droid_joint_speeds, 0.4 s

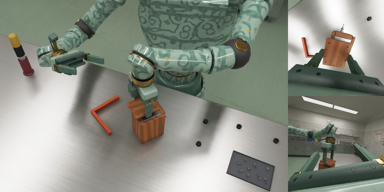R joints 3 37 23 109 163 -78 -72, 440 -305 276, 41 86 30, 81 -50 33, 110. L joints 93 -12 -78 65 118 -123 62, 492 -117 170, 1 0 -100, 82 58 1, 73. Torso joints 259. Base. Camera 1066 -32 933, -62 -9 -78, -14 99 0

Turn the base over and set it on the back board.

[0.00, 0.00, 0.00, 0.00, 0.00, 0.00, 0.00, 0.00, -0.11, 0.13, 0.03, 0.15, -0.08, -0.03, 0.02, 0.43, 0.000, 0.000, 0.000, 0.000]
